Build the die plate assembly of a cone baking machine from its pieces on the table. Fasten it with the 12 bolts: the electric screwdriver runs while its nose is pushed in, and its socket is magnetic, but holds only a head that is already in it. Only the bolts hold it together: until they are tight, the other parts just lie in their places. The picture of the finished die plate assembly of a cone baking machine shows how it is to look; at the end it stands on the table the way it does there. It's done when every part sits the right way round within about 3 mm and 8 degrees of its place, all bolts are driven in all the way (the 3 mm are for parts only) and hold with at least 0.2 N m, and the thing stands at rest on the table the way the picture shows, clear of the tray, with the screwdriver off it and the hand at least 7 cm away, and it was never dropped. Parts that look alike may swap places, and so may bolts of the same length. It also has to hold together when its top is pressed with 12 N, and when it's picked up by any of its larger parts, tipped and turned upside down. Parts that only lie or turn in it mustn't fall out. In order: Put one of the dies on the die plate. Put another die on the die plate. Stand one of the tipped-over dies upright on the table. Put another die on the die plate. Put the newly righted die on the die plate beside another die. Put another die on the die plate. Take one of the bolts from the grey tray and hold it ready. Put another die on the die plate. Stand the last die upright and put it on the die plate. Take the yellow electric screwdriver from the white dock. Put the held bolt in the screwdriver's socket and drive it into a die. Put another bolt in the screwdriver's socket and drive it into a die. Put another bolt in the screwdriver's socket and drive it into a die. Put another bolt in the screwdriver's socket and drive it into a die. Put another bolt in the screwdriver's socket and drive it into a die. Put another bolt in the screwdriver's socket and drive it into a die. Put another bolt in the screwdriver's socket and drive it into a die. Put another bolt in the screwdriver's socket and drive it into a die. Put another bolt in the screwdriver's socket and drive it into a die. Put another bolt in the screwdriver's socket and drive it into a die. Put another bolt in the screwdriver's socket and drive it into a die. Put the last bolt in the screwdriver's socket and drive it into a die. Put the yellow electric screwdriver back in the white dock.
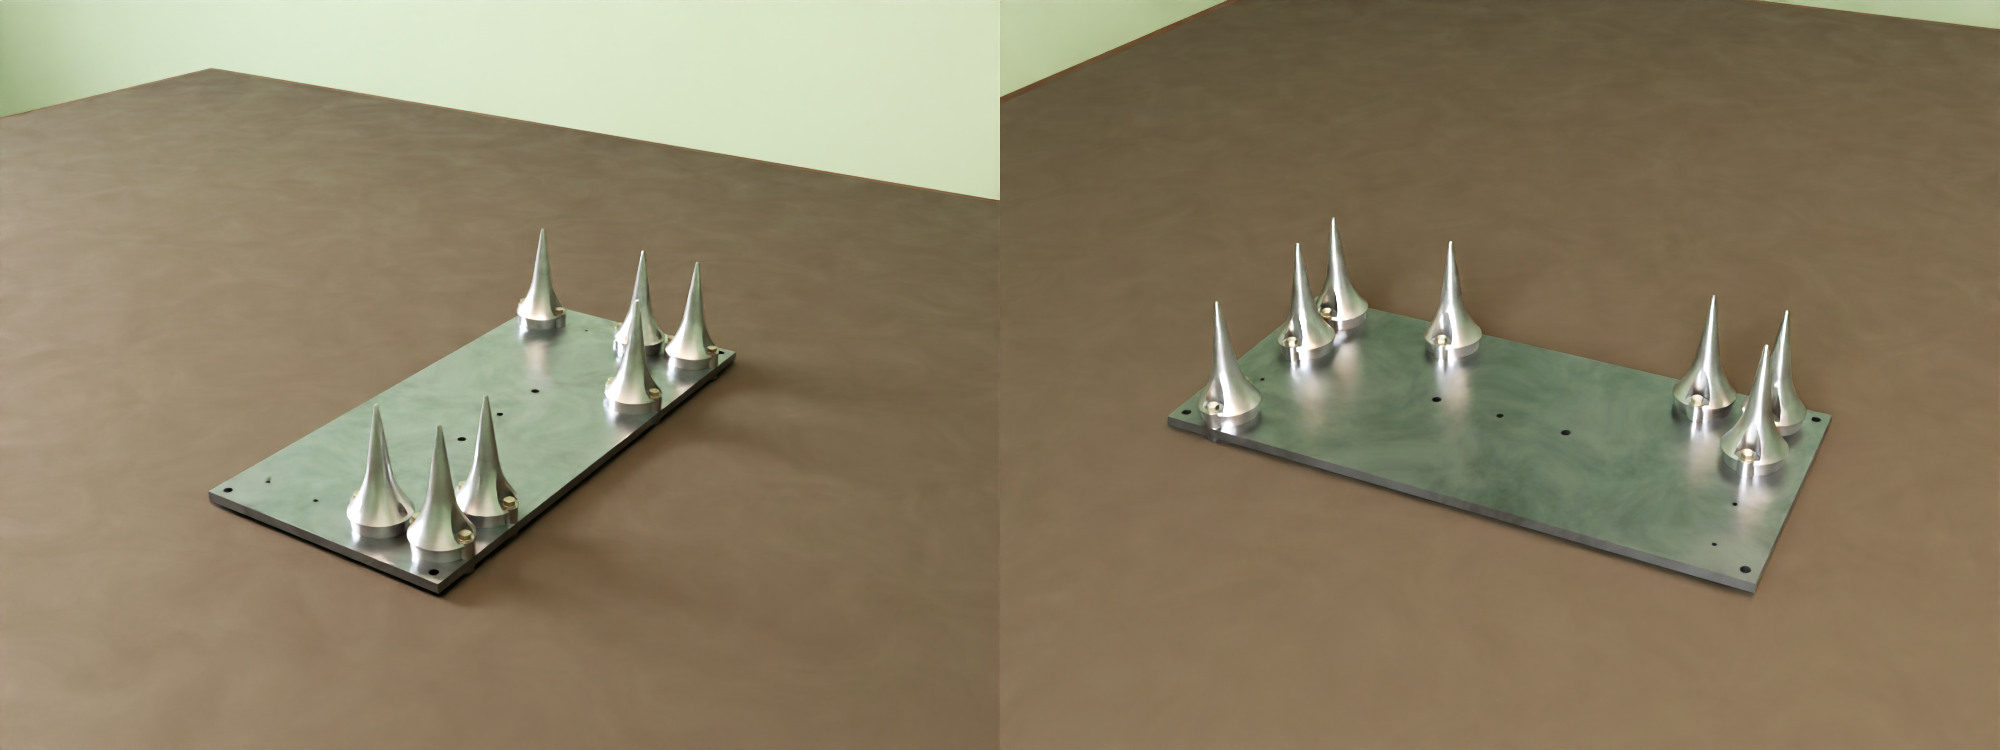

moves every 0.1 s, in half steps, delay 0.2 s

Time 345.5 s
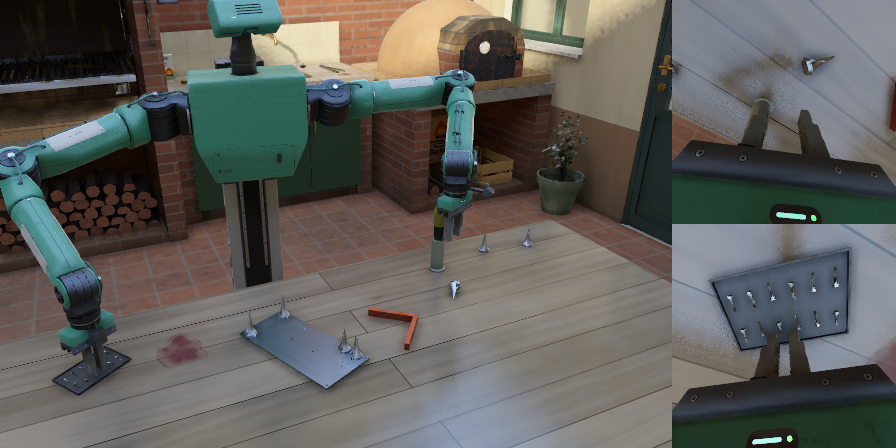C524 R359712523500600500554500584012e306612585 L581681628500600500434500425036e591593715

L558516583501502499500
L558512583
L558514586
L556516584500500500500
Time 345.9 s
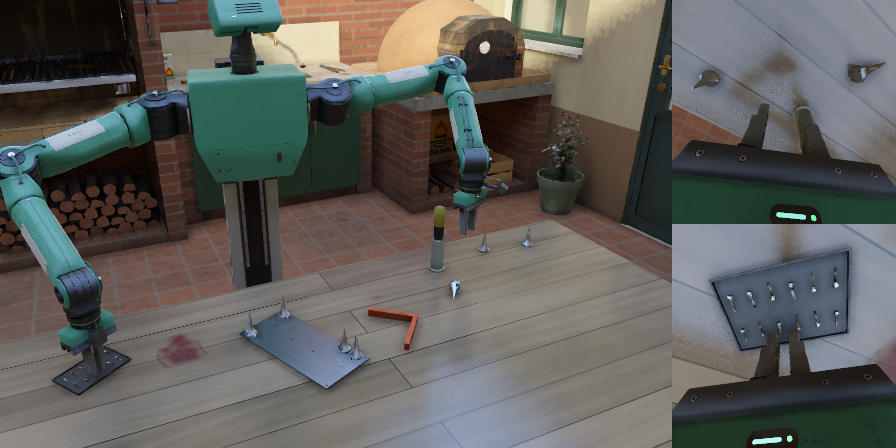C524 R359712523500600500554500584012e306611585 L595686646500600500432500426036e586585728

L553520581500502500500
L548528570
L542536557
L525550536
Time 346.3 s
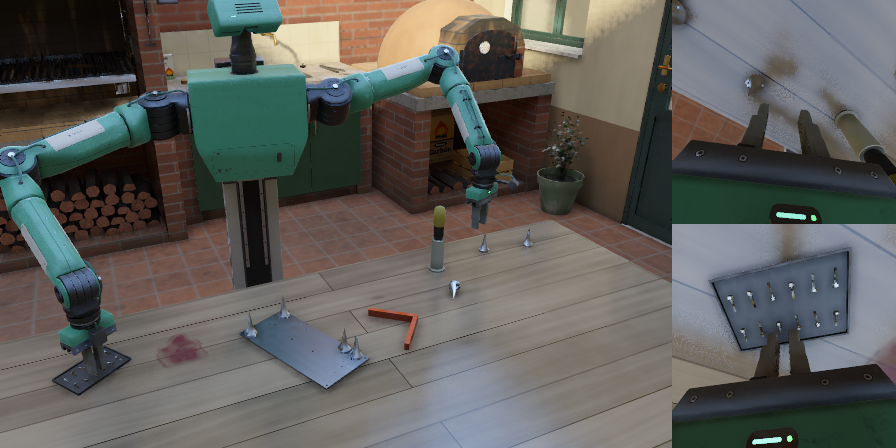C524 R359712523500600500554500584012e306611585 L608690664500600500432500427036e582578735

L509558519
L501552507
L500538503
L497520503
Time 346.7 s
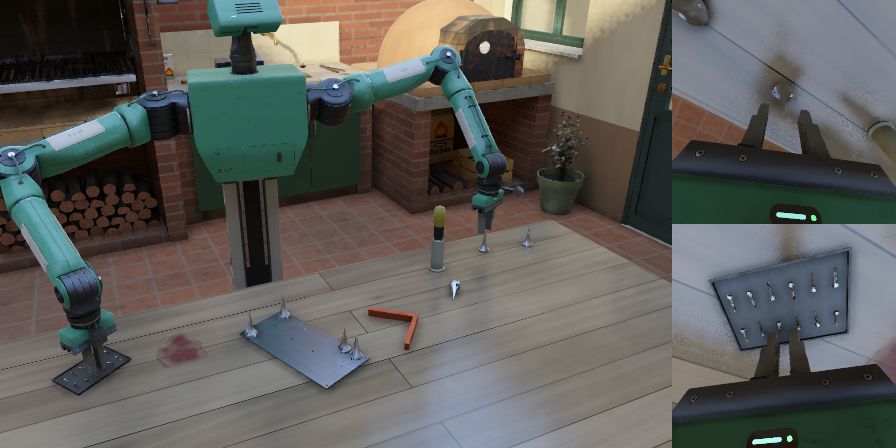C524 R359712523500600500554500584012e306611585 L614701673500600500432500427036e583580732

hold
hold
hold
hold
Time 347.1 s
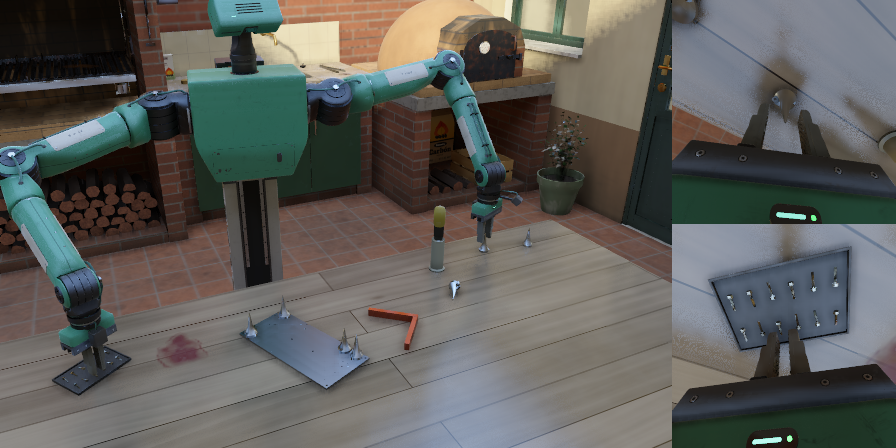C524 R359712523500600500554500584012e306611585 L614706673500600500432500427036e585582729

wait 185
L499498501500500500488
R497504497 L501500499
R496510496 L503500497500500500465
R497512497 L503500497
